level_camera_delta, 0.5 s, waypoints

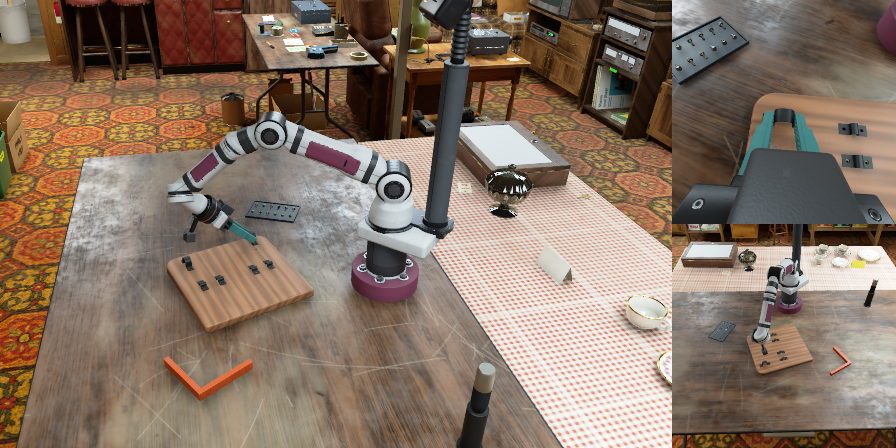R -205 875 1352, 59 71 37, 53 0 -85, 24. Camera 932, 2 52 85, 100 -3 0

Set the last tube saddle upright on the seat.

R502518501500501499490
